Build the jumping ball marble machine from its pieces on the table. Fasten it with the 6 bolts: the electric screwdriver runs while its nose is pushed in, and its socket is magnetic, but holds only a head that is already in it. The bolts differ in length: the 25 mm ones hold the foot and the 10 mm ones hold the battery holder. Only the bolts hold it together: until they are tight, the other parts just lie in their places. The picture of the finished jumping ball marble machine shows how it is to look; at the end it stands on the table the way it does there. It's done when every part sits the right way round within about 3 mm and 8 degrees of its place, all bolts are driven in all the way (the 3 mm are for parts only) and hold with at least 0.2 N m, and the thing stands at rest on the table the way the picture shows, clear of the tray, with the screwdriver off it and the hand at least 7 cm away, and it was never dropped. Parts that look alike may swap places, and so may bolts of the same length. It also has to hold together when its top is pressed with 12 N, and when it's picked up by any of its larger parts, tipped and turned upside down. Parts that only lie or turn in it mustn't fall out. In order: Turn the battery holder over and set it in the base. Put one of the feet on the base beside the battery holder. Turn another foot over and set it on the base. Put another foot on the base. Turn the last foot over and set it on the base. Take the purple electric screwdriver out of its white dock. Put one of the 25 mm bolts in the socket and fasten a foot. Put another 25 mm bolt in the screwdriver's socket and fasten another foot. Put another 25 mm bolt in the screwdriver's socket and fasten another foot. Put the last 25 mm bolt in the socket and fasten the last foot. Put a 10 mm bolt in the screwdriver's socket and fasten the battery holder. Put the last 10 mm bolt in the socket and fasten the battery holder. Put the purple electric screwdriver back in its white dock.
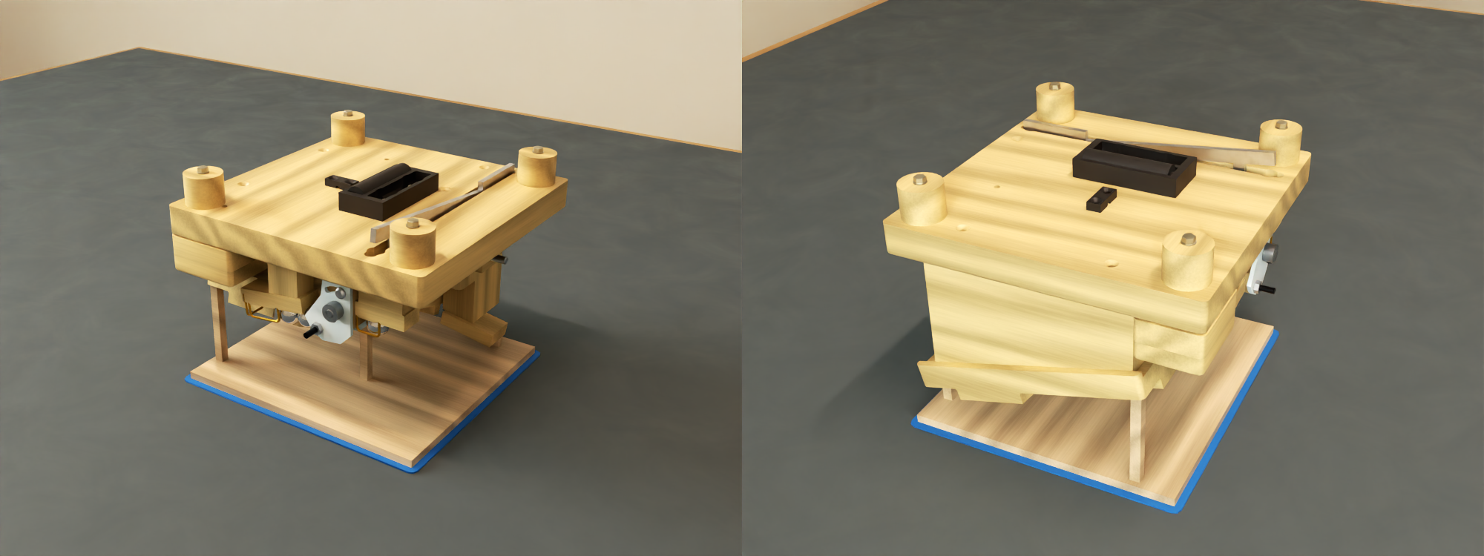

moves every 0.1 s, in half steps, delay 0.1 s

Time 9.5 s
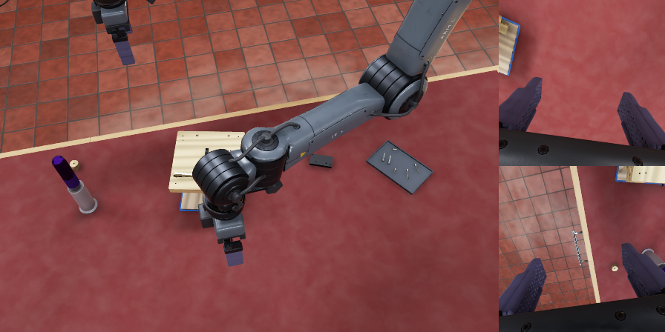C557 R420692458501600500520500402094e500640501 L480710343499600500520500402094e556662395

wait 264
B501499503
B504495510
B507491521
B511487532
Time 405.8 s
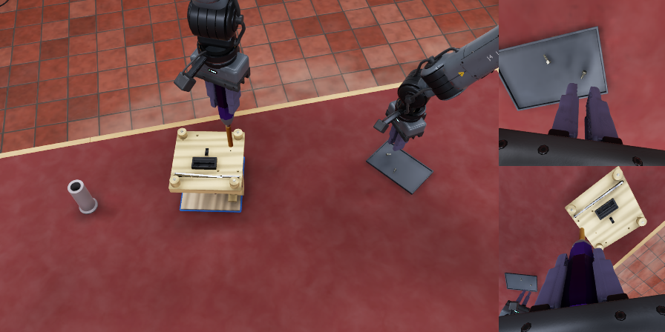C557 R479679402500600499411501546029e418582431 L586759432500600501464499593014e622626405

hold
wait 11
L499502498500502500500
L499508498500508500500
L499518498500516500503
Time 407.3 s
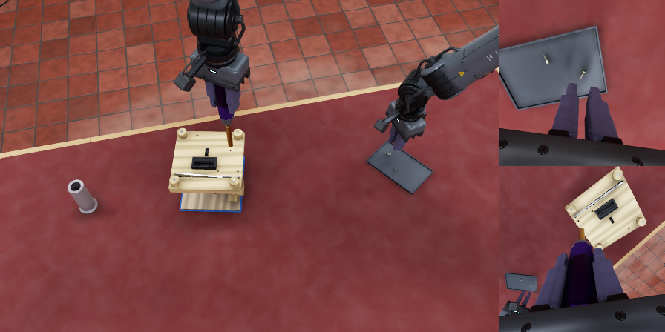C557 R479679402500600499411501546029e418582431 L586760432500600501465499594014e622626405

L501528497500522500500
L501532497500522500500
L503532497500518500496
L501524497500512500500
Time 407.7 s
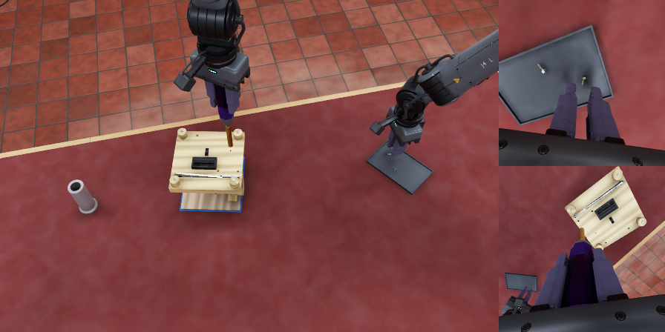C557 R479679402500600499411501546029e418582431 L586767431500600501481500598017e618631404

L502514499
L502508499
hold
hold
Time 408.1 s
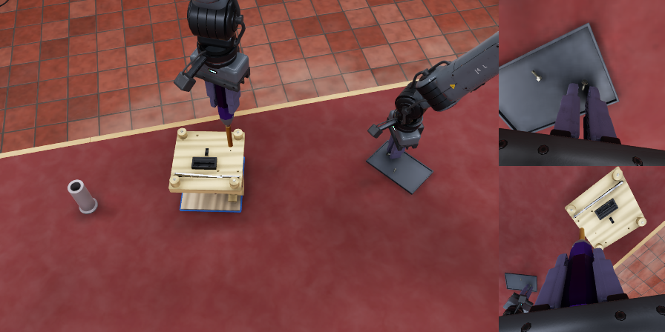C557 R479679402500600499411501546029e418582431 L586769431500600501483500599012e617633404

hold
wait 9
L500502500
L500504500500500500488e492502494
hold
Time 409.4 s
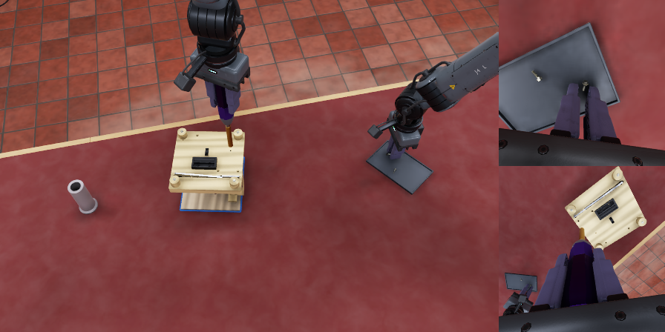C557 R479679402500600499411501546029e418582431 L586769431500600500483500599012e616633403

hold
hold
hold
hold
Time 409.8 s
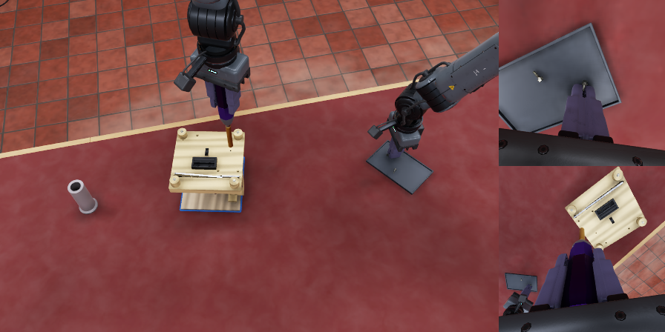C557 R479679402500600499411501546029e418582431 L586769431501600500483500599002e616633403

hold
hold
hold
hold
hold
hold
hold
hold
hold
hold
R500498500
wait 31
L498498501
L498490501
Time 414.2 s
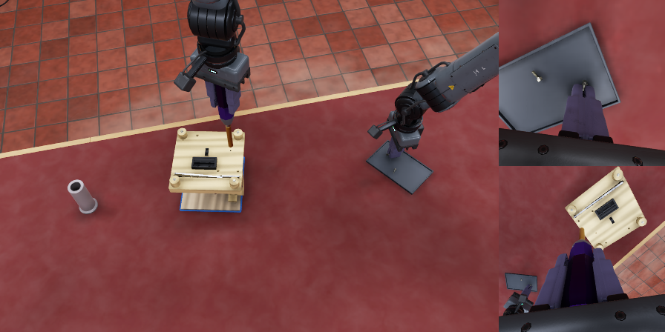C557 R479679402500600499411501546029e418582431 L586769431500600501483500599002e616633403

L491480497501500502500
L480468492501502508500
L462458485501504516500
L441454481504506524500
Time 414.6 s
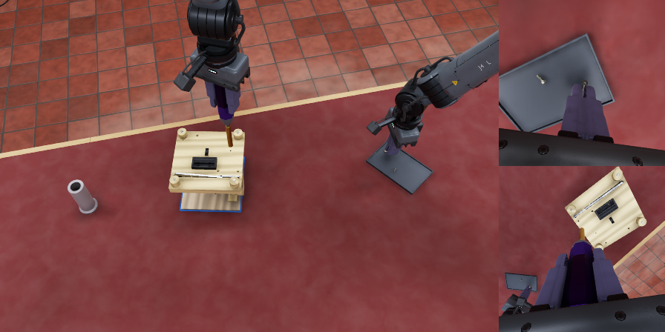C557 R479679402500600499411501546029e418582431 L582762430494600501485498599003e619628403

L420454475504508532500
L408452471504508539500
L402448471503508541500
L400448472501508542500
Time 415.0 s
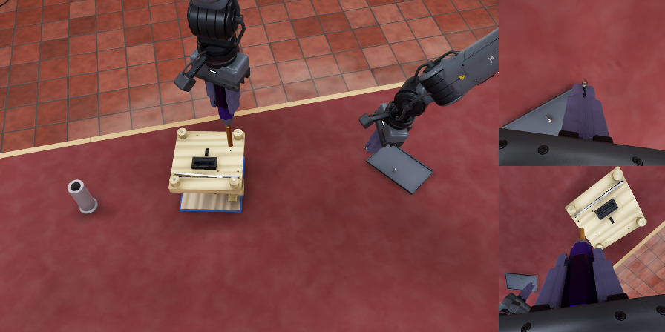C557 R479679402500600499411501546029e418582431 L562752424468595505492492599002e622621402

L400448472501508542500
L402448469500508540500
L401448467501506542500
L403452466501506542500
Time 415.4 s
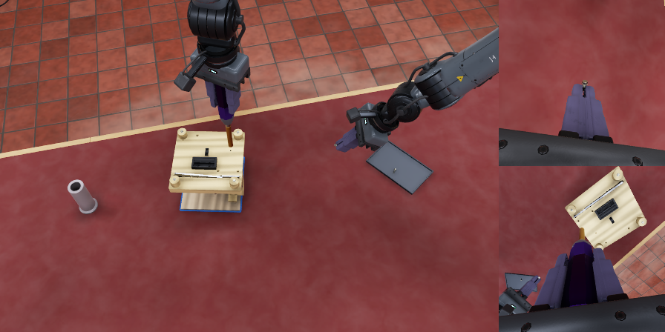C557 R479679402500600499411501546029e418582431 L538739416438578509502490600002e621620401

L405456468499506542500
L403462466498506540500
L400472470498506540500e459540478
L398480472497504543500
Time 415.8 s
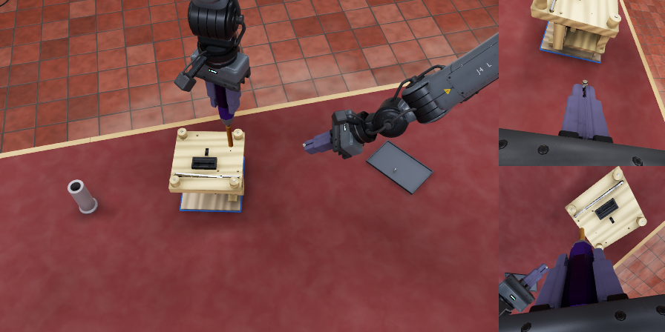C557 R479679402500600499411501546029e418582431 L516732409417555512509493599002e615627398

L400482472497504541500
L402482471498504540500
L406484470497502537500
L411490479497500530500
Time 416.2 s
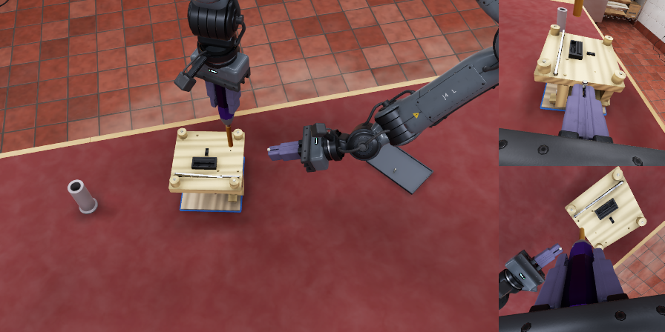C557 R479678401500600499411501546029e418582431 L497728404406532513513497599002e603640396

L420498488499500521500
L434504496499500511500
L449506500499500504500
L469506502
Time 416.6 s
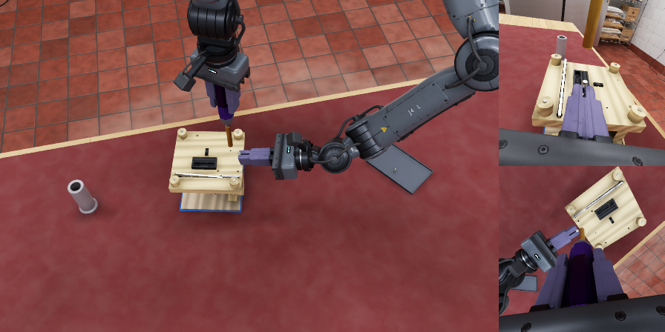C557 R479678402500600499411501546029e418582431 L482729403403521514514500599002e593649396

L484504501
hold
hold
hold
hold
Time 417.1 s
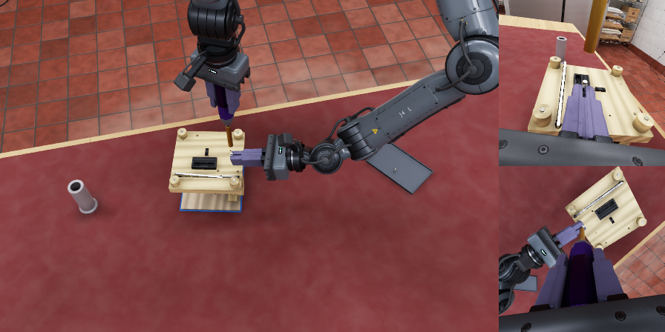C557 R479679402500600499411501546029e418582431 L480729403403521514514500599002e591650396

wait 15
R500500500
R499510503
R499522504
R497532505
R497532503
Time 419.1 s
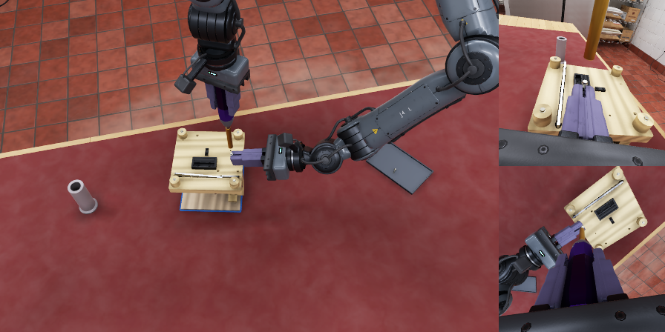C557 R479682402500600499411501546029e418585430 L480729403403521514514500599002e591650396

R499524503
R501512502 L500498500
R500504500
hold
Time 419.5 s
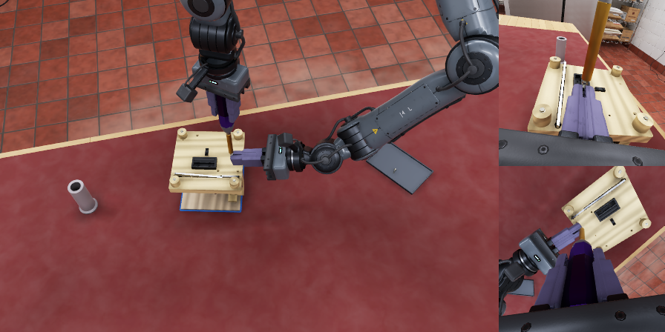C557 R478687403500600499411501546029e418588430 L480729403403521513514500599002e591649396

hold
hold
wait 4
R500498500500498500500
R500500500500466500500
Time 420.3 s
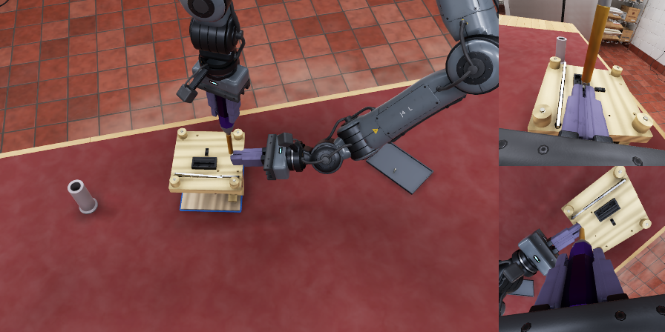C557 R478687403500600499411501545029e418588430 L480729403403521514514500599002e591649396

R502502499500422500500e512476498
R501500497500398500500
R500500500500392500500
R499500498499390498500e516466499
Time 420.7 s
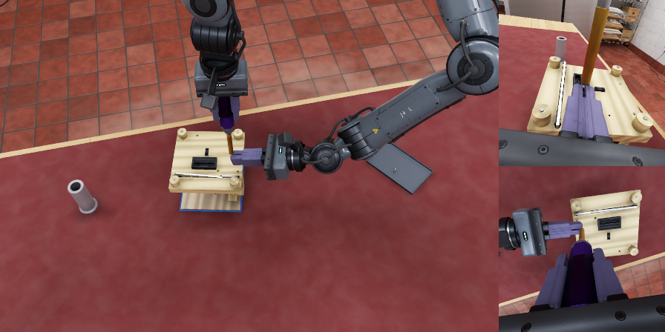C557 R478688402502600499405501468029e421582430 L480729403403522513514500599002e591650396

R500500500500394500500
R500498500500456500500
R500500500500546500500
R500500500500596500500
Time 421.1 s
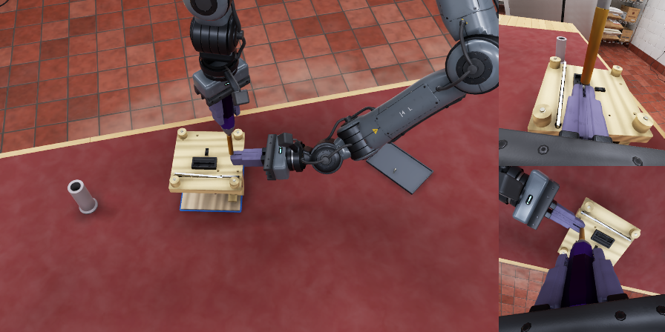C557 R479688402502600499412501452029e422580429 L480729403403521514514500599001e591649396

R500500500500608500500
R500500500500610500500e488530502
R500498500502610499500
R500498500502578499500
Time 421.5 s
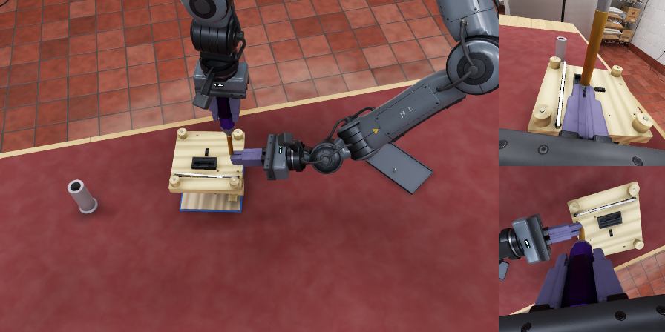C557 R478688403500600499406501533029e419587430 L479729403403521514514500599002e592650396

hold
R500500500
R500500500500500500500
hold
hold
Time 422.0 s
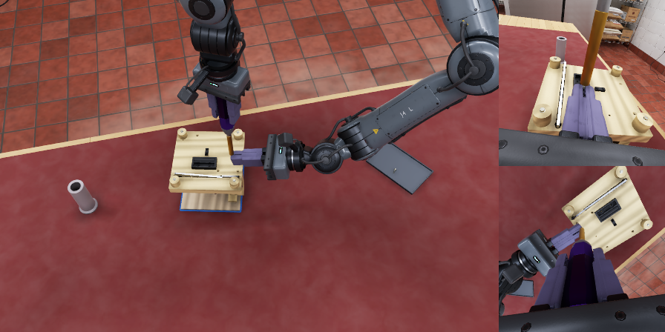C557 R478688403500600499411501545029e419588430 L480729403403521514514500599001e592650396

hold
hold
hold
R500498500
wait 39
L500500500500500500517
L500502500
hold
hold
hold
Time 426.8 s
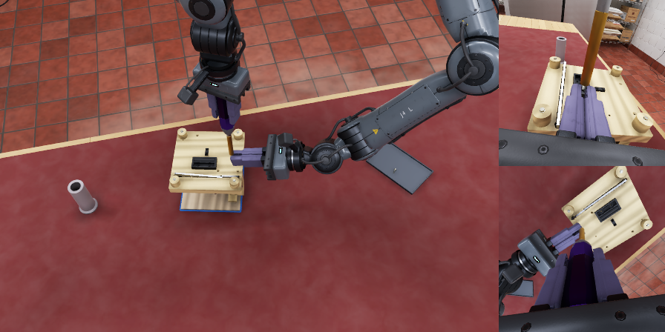C557 R478688403500600499411501545029e419588430 L480729403403521514514500599018e591650396

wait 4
L502498499
L510496497
R496500499 L524492496502498499500
R488502502 L538486494508498498503e524474496
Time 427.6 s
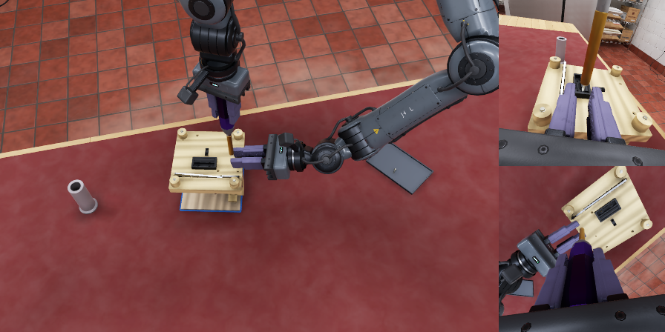C557 R478688403500600499411501545029e418588430 L481728403403521513514499599018e594649396

R477508506 L547486495522496491500
R464514505 L553488495538490481500
R456518508 L558498502553484474500
R454520507 L562508509566478470497
